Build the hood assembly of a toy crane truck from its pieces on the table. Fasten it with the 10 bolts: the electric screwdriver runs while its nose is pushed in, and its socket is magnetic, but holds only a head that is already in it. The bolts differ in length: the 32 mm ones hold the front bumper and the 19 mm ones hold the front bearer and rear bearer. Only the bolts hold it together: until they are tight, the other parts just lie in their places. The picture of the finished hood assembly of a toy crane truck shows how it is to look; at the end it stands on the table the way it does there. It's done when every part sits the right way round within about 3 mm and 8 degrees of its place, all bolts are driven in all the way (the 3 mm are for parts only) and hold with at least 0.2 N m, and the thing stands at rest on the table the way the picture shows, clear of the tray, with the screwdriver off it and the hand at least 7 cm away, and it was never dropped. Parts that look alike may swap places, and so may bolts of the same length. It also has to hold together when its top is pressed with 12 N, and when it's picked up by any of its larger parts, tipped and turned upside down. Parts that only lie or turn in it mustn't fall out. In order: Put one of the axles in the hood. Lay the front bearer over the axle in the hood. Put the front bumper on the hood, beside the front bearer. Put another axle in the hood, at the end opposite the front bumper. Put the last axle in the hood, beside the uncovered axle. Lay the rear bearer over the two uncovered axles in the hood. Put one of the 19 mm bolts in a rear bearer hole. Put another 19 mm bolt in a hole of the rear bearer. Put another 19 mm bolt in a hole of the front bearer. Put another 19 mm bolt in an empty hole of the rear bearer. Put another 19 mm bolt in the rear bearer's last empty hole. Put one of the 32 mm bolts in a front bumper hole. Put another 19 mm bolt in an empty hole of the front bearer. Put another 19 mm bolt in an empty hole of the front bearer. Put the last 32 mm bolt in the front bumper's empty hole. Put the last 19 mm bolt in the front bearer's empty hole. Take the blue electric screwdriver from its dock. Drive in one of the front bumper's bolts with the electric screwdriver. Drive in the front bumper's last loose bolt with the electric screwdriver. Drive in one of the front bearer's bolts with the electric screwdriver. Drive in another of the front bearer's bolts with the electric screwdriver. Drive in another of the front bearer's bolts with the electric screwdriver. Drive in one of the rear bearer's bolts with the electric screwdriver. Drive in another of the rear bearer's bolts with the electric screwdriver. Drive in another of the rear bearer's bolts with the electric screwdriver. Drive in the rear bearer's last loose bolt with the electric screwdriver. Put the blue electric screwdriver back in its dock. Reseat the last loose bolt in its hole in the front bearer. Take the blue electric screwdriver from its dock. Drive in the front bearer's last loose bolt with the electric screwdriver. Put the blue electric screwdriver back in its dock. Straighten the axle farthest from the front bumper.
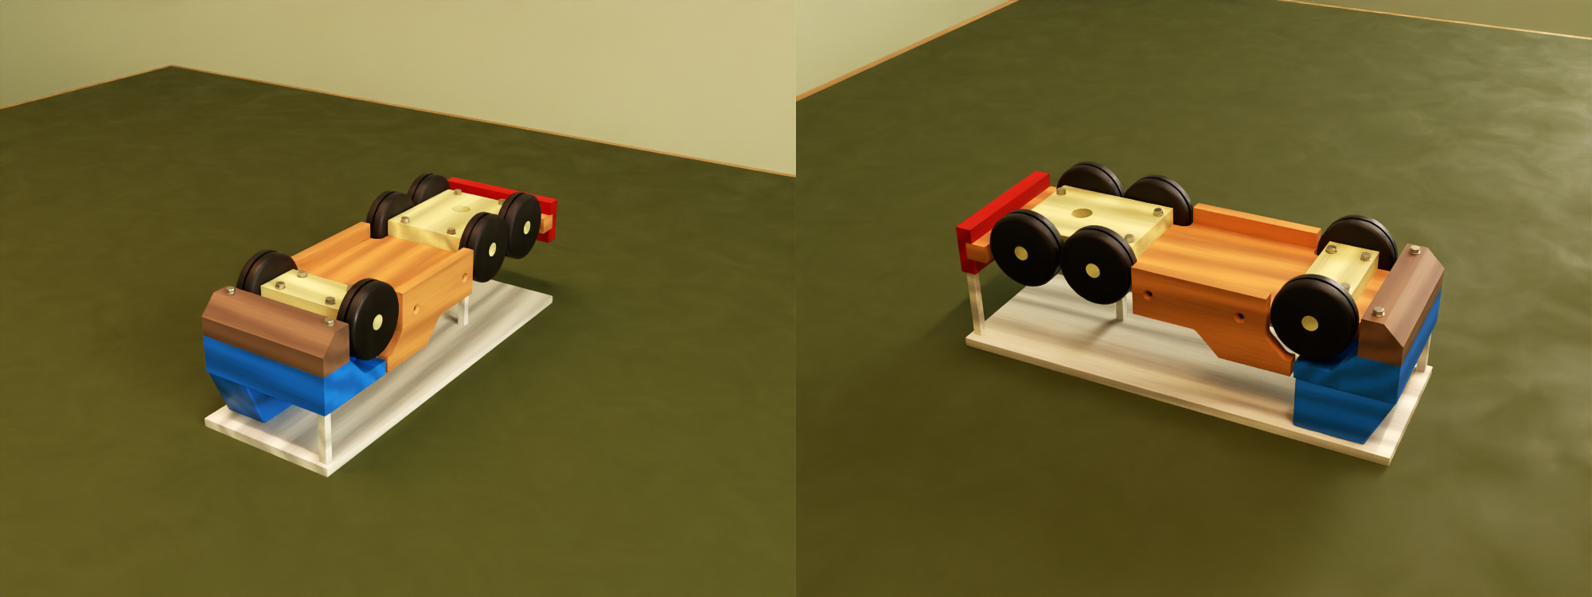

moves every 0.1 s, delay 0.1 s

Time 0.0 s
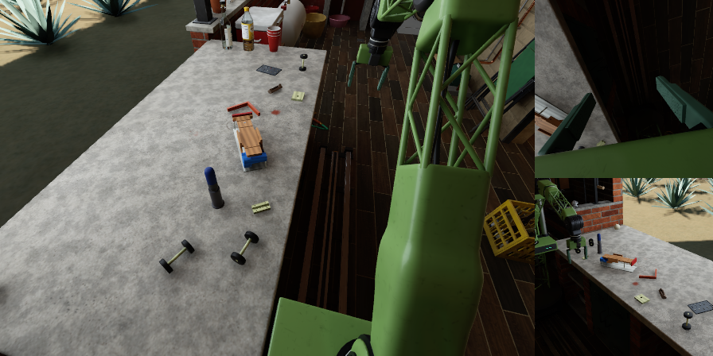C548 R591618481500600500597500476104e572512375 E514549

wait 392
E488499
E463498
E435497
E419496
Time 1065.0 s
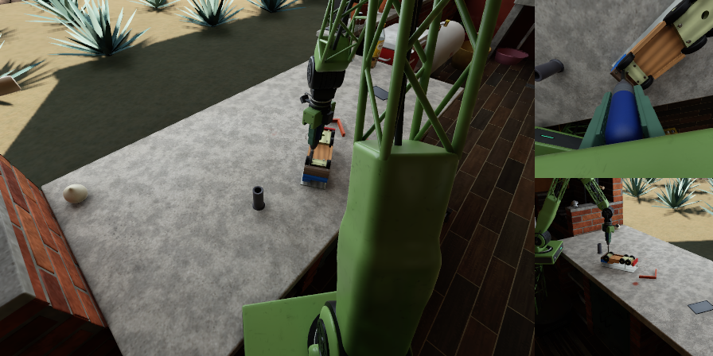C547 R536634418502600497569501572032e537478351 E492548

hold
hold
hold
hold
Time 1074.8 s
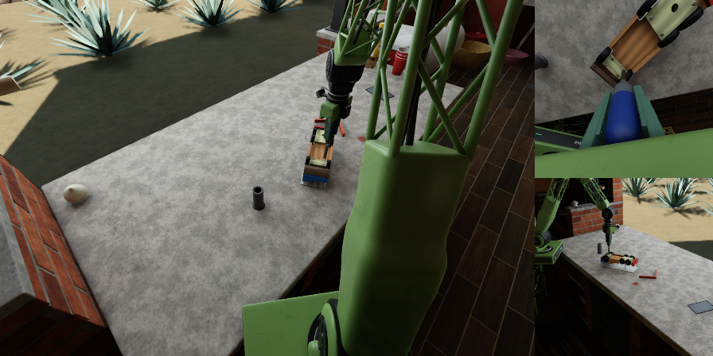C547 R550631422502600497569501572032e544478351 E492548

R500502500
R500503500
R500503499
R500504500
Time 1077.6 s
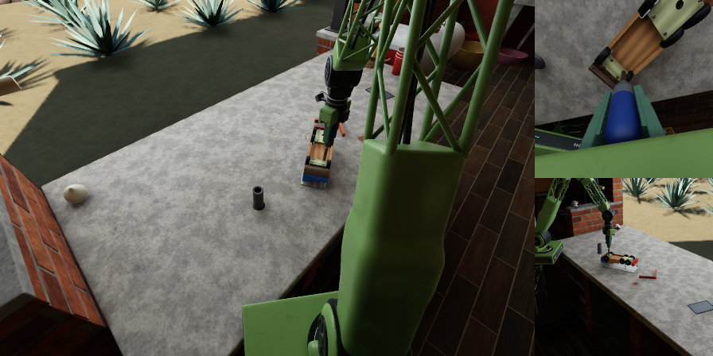C547 R550635422502600496569501572032e544480354 E492548

hold
hold
hold
hold
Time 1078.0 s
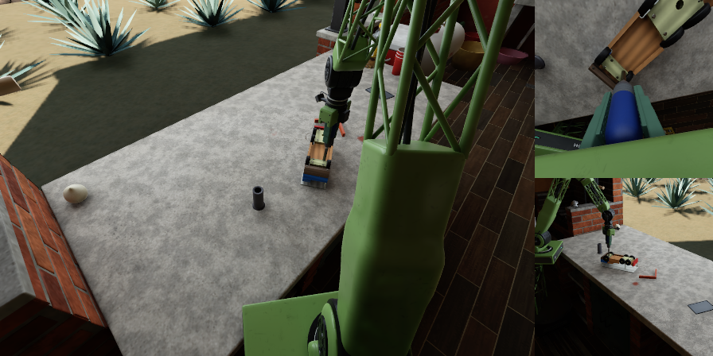C547 R550635422502600497569501572032e544480354 E492548

hold
R500504501
hold
hold
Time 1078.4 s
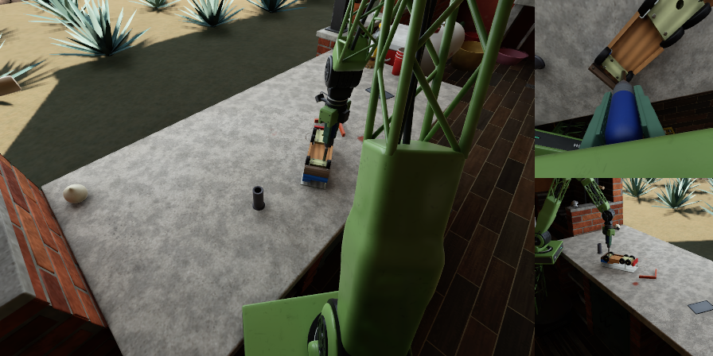C547 R550635422502600496569501572032e544480354 E492548

R500503500
hold
hold
R500504501
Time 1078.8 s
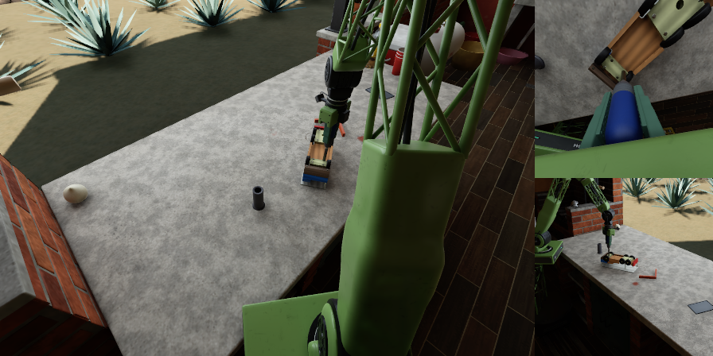C547 R550635422502600497569501572032e544480354 E492548

hold
hold
R500503500
hold
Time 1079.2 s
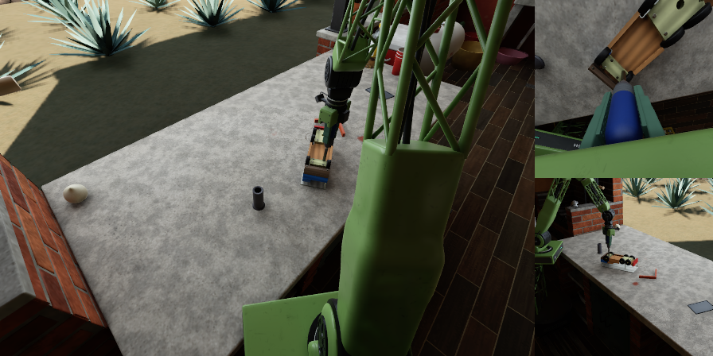C547 R550636422502600497569501572032e544480354 E492548

hold
hold
hold
R500504501
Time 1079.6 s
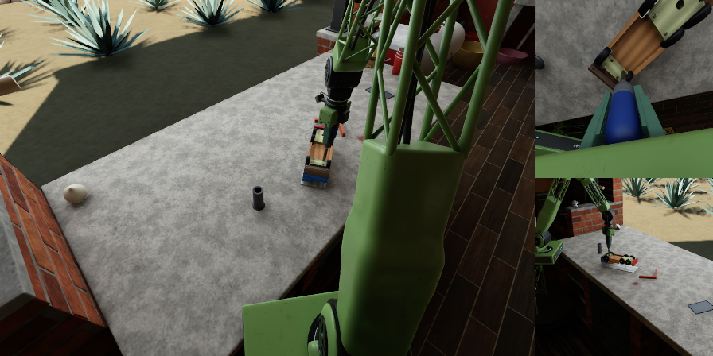C547 R550636422502600497569501572032e544480354 E492548

hold
hold
hold
hold
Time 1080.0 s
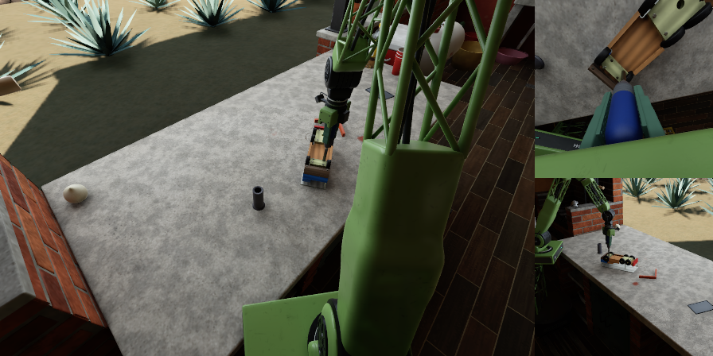C547 R550636422502600496569501572032e544480355 E492548

hold
hold
R500504500
hold
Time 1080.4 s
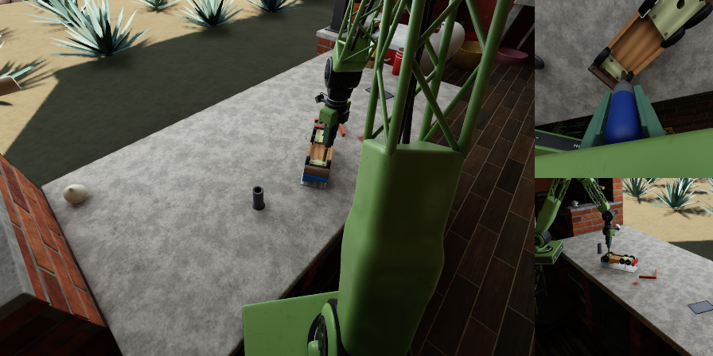C547 R550636422502600497569501572032e544480355 E492548

hold
R500503501
hold
hold
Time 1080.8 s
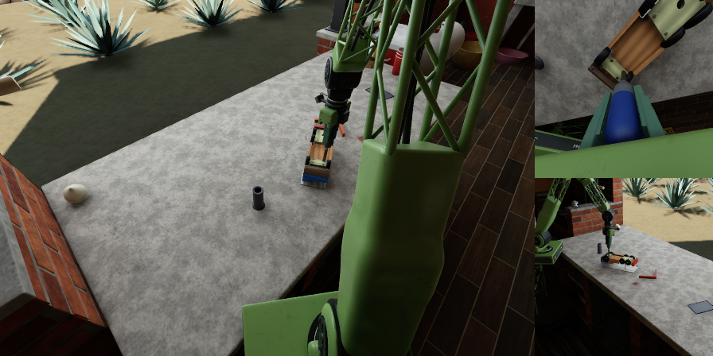C547 R550636422502600496569501572032e544481355 E492548

hold
R500504501
hold
hold
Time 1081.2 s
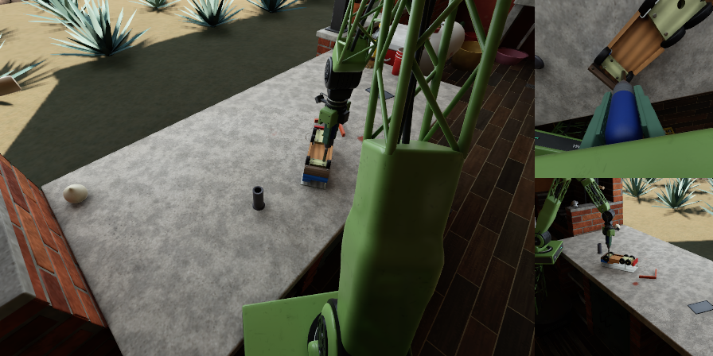C547 R550636422502600496569501572032e545481355 E492548

hold
hold
hold
hold
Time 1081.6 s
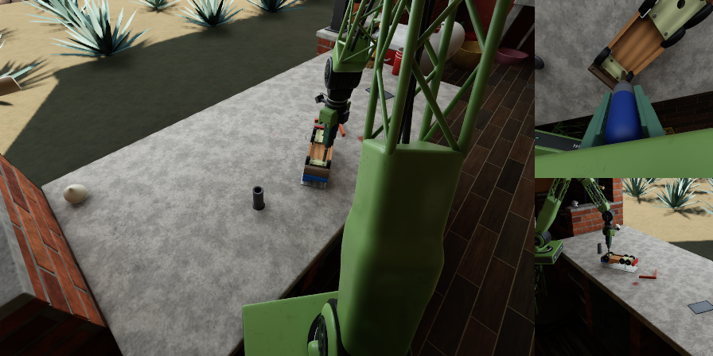C547 R550636422502600496569501572032e545481355 E492548

hold
hold
hold
hold
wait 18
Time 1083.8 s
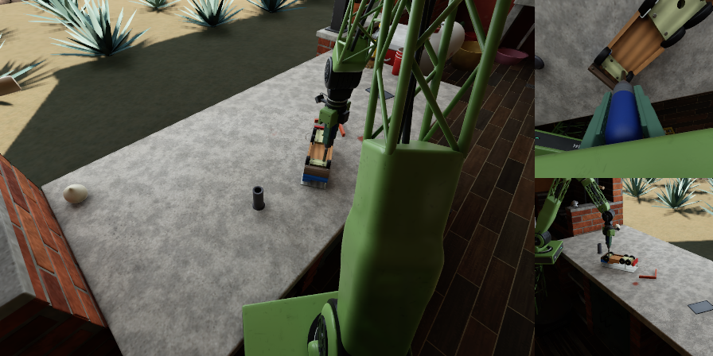C547 R550636422502600496569501572032e545481355 E492548

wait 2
R500504501500500500500
R502503502498500502500
R503503503496500504500
R504503504495500505500
R504502505494500506500
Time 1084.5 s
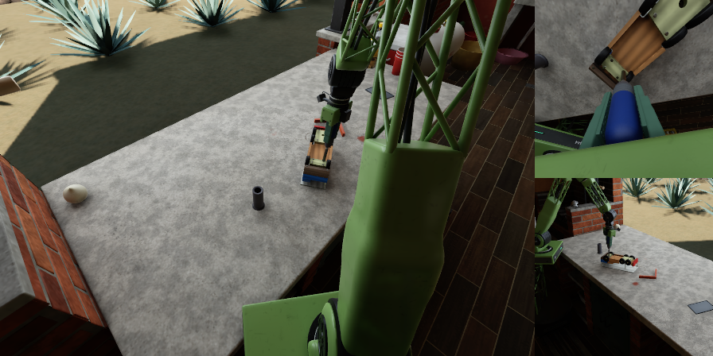C547 R551636424496599489569510572032e547482358 E492548

R505502506493500507500
R505503506493501507500
R505503505494501506500
R505503505494500506500
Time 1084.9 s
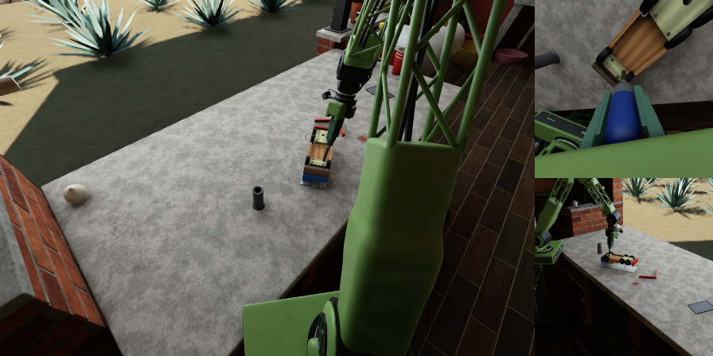C547 R553636426487597480568524570032e552486364 E492548

R505502505494500507500
R505502505495500506500
R505495505497500503500
R504489506
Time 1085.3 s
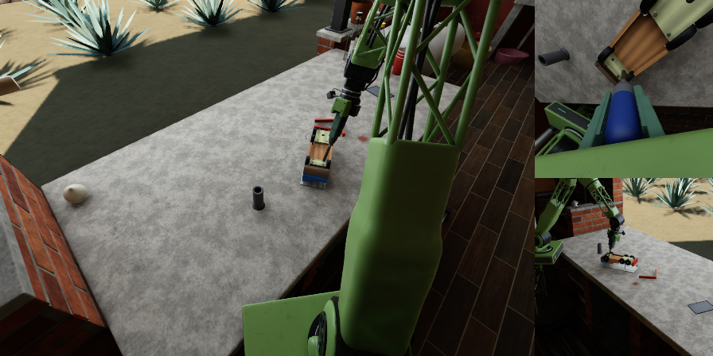C547 R556635428480594472565535568032e556490369 E492548

R503485510502500499500
R503487516505500497500
R502491525508500492500
R501493533511500489500
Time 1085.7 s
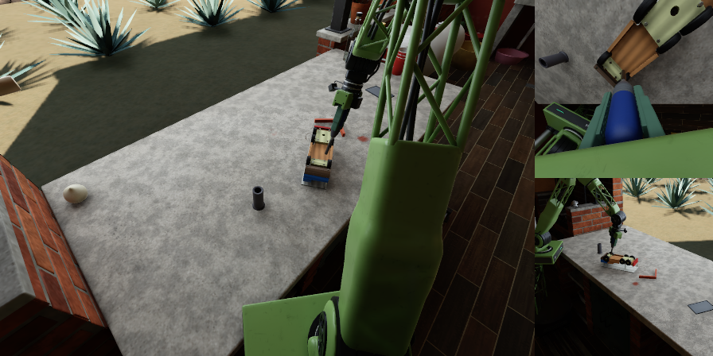C547 R557630437487597480567523570032e554489367 E492548

R501494536512500488500
R501495535512500489500
R500496526509500492500
R500497516506500495500
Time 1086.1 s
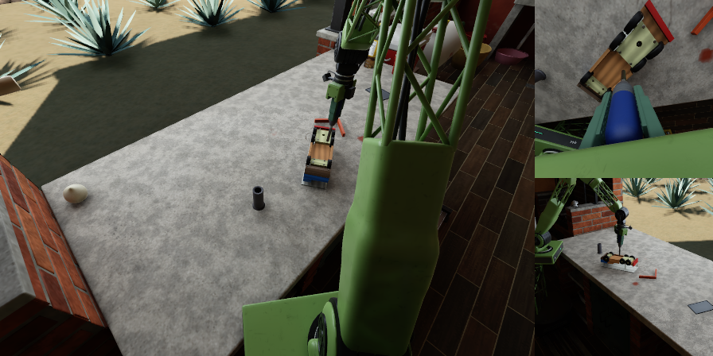C547 R557629450501600495569503572032e549488367 E492548

R500498508503500497500
hold
hold
hold
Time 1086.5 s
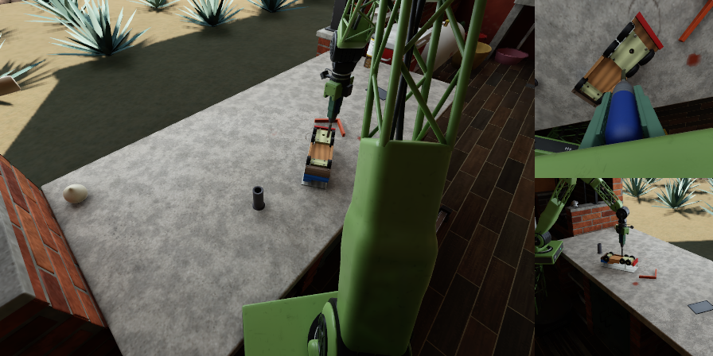C547 R557629451502600497569501572032e548488367 E492548

R500499500
hold
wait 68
R502500501
R503501502
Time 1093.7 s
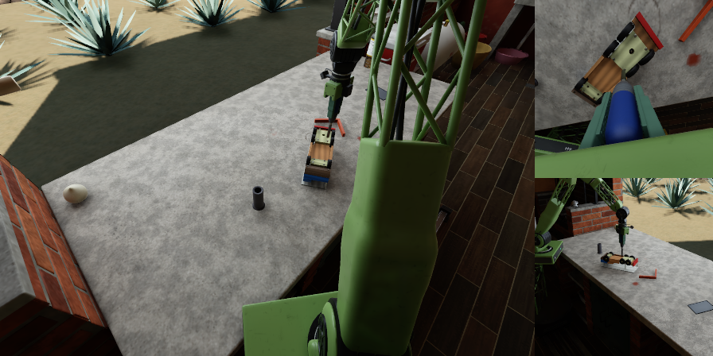C547 R557629451502600497569501572032e548488367 E492548

R502502501
R500501500
R500501500
hold
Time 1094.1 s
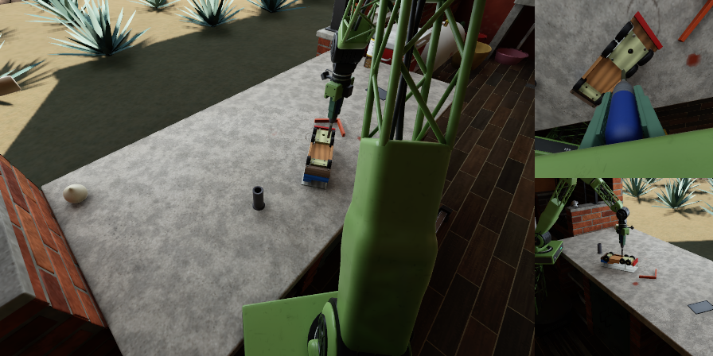C547 R558630452502600497569501572032e549489368 E492548

R500501500
R500501500
R500501500
hold
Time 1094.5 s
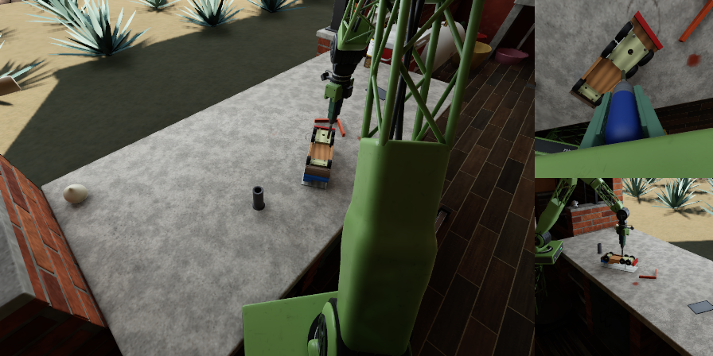C547 R558631452502600497569501572032e549489368 E492548

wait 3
R500500500
R499502499
R499504499
R500504500
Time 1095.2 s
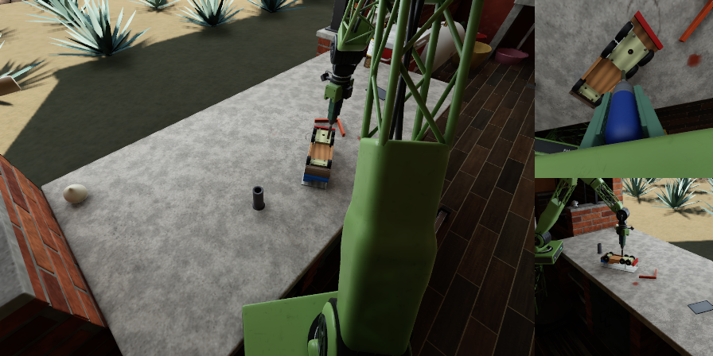C547 R557632451502600497569501572032e549490369 E492548

R500504500
R500504499
R500503500
R500503500
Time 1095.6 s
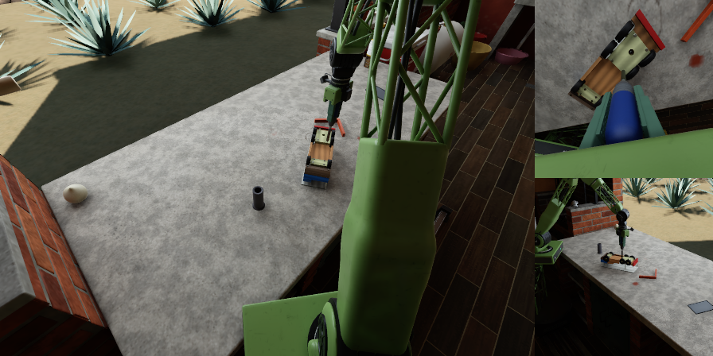C547 R558633451502600496569501572032e549490370 E492548

R500504500
R500504500
hold
R500504500
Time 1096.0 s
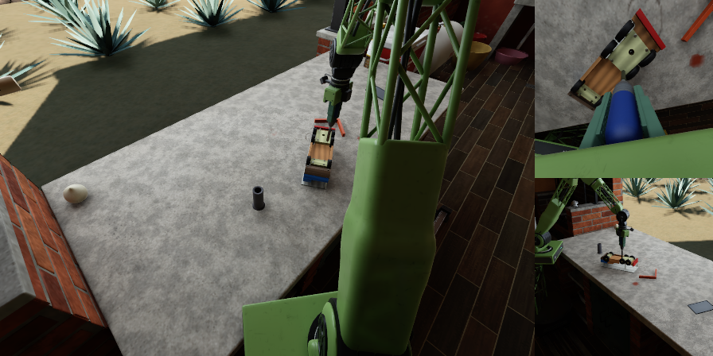C547 R558634451503600496569501572032e549490370 E492548

R500504500
R499504500
R499504500
R499505500
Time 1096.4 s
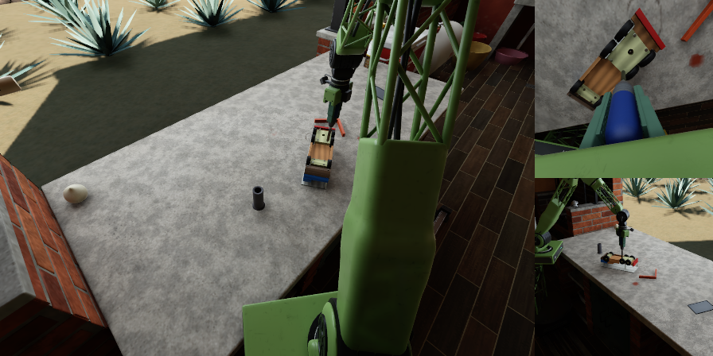C547 R558634451503600496569501572032e549491370 E492548

hold
hold
hold
R500504500
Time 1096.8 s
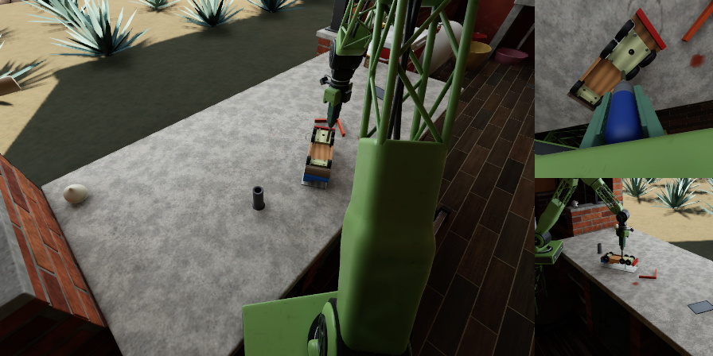C547 R558634451503600496569501572032e549491371 E492548

hold
R500505501
hold
hold
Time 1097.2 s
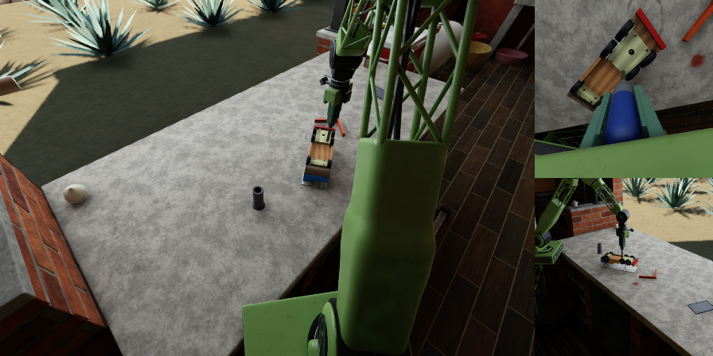C547 R558635451503600496569501572032e549491371 E492548

R500504500
hold
R500505500
hold
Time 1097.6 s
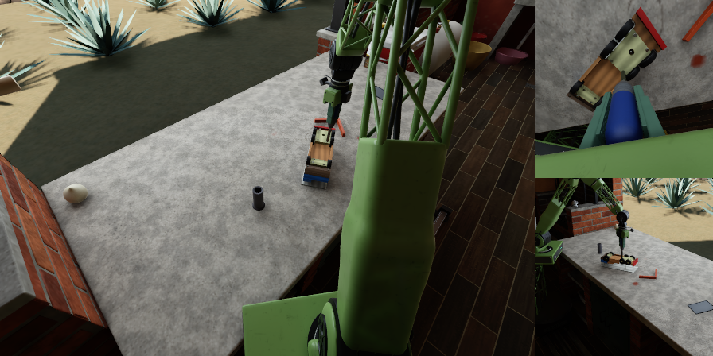C547 R558635451503600496569501572032e549491371 E492548

hold
hold
hold
R500505500
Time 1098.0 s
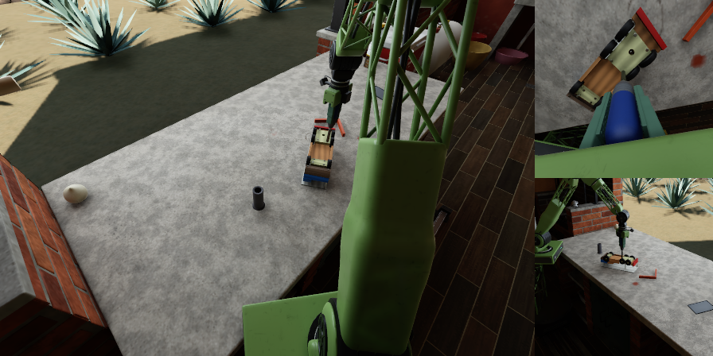C547 R558635451503600496569501572032e549491371 E492548

hold
hold
R500505501
hold
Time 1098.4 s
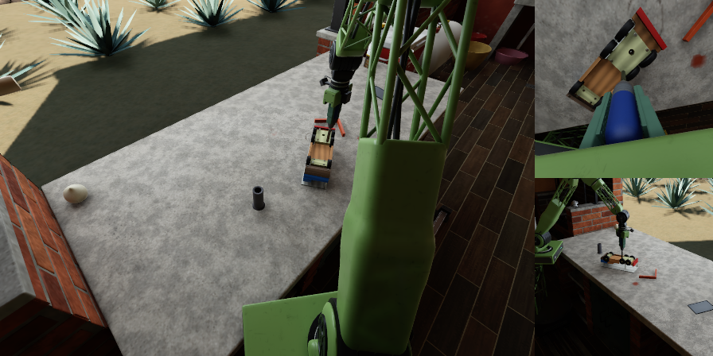C547 R558635451503600496569501572032e549491371 E492548

hold
hold
R500505500
hold
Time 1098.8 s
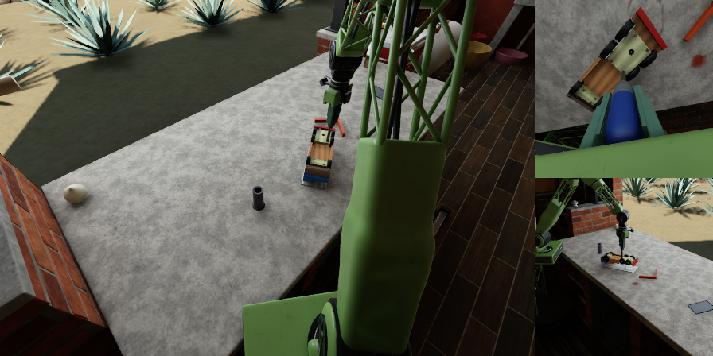C547 R558635451502600496569501572032e549491371 E492548

hold
hold
hold
hold
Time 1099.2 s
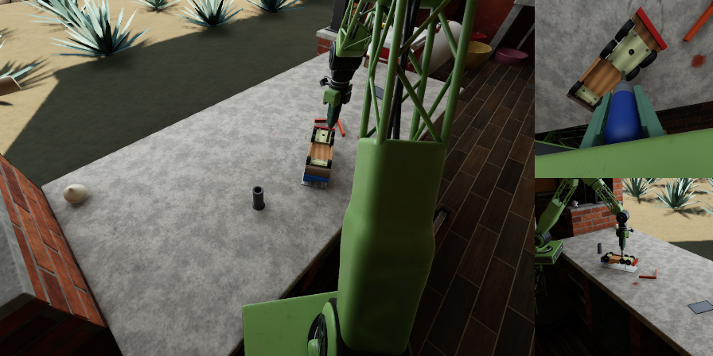C547 R558636451502600496569501572032e549491371 E492548

hold
R500505501
hold
hold
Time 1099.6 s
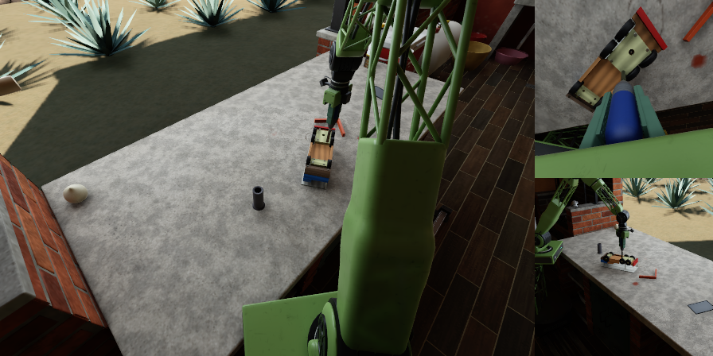C547 R558636451502600496569501572032e549491372 E492548

hold
hold
hold
hold
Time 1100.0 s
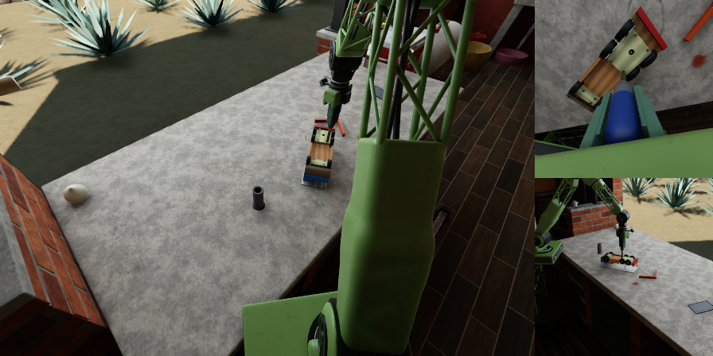C547 R558636451503600496569501572032e549491372 E492548

R500505500
hold
hold
hold
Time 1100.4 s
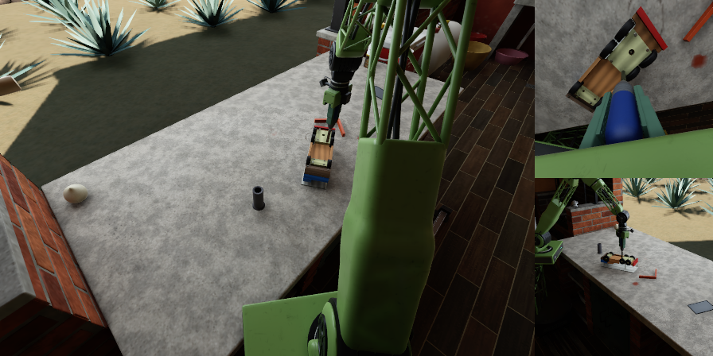C547 R558636451502600496569501572032e549491372 E492548

hold
hold
hold
hold
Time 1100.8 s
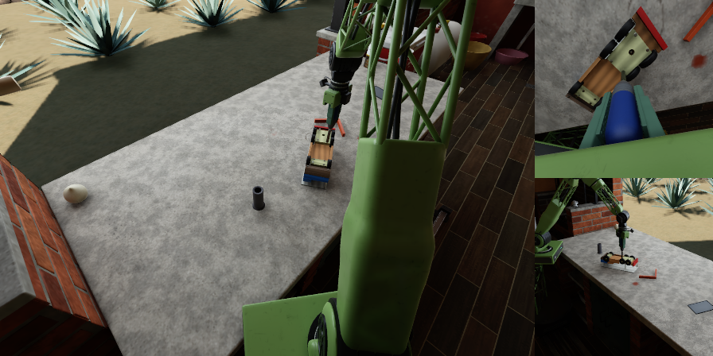C547 R558636451502600496569501572032e549491372 E492548

hold
hold
hold
hold
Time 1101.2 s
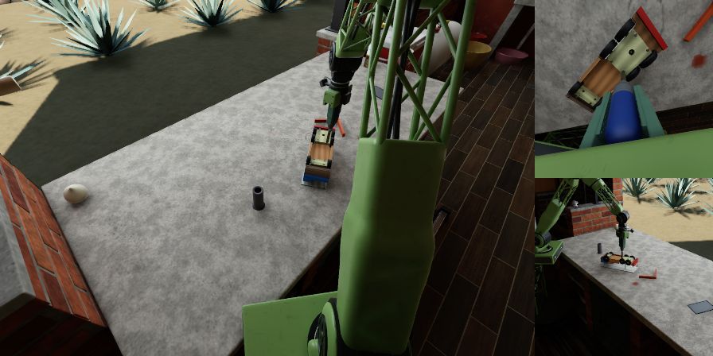C547 R558636451502600496569501572032e549491372 E492548

hold
R500505501
hold
hold
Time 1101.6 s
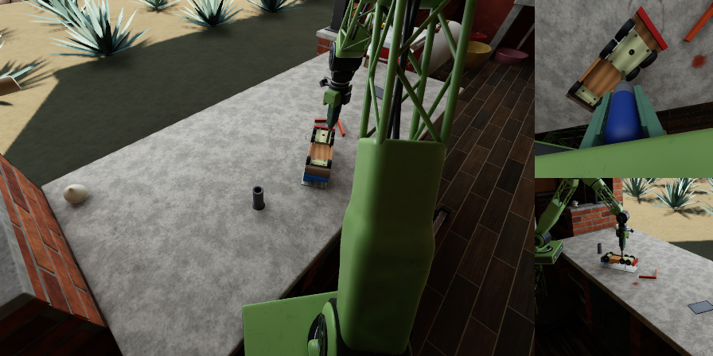C547 R558636451502600496569501572032e549492372 E492548

hold
hold
hold
hold
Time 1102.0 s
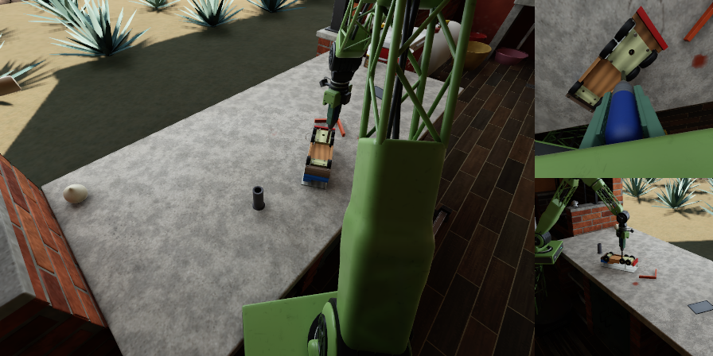C547 R558636451502600496569501572032e549492372 E492548

hold
R500504501500500501500
R502504503498500503500
R503504504496500505500
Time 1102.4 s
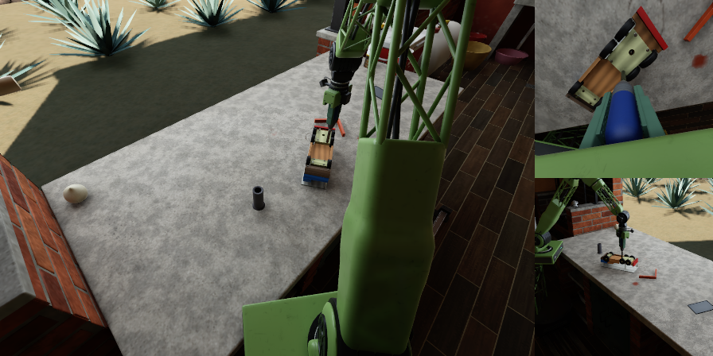C547 R558636452501600494569504572032e550492373 E492548

R504503505494500506500
R505503506494500506500
R505504506494501507500
R506504506494501507500
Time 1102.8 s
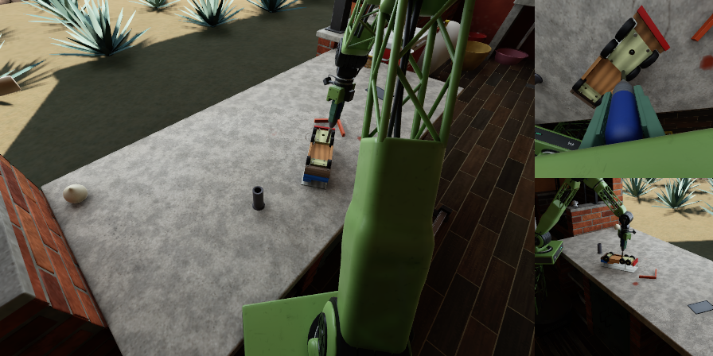C547 R560636454492599485568516571032e555497378 E492548

R505504506494500507500
R505504506494500506500
R504503505495500506500
R504500505496500505500
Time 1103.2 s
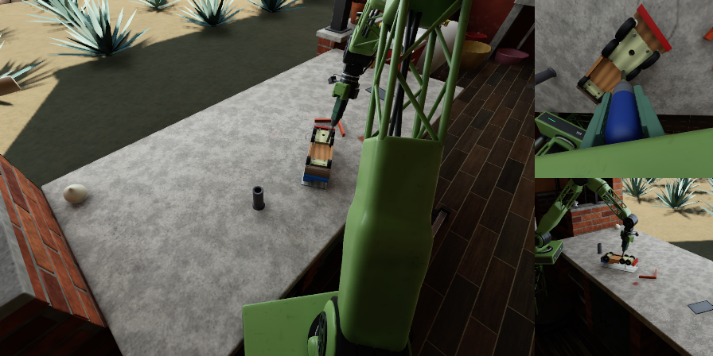C547 R563636456481594474566533568032e560503385 E492548

R503493505
R501487506501500499500
R498485507503500497500
R492489513506500494500
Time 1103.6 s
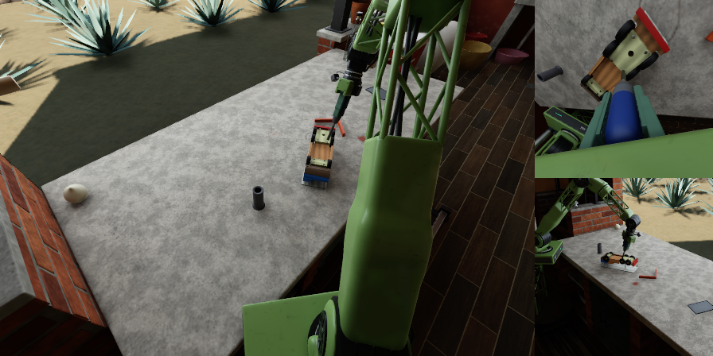C547 R563632459481595474566532568032e559503384 E492548

R485493519510500491500
R480494522512500489500
R479495523512500488500
R483495519510500490500
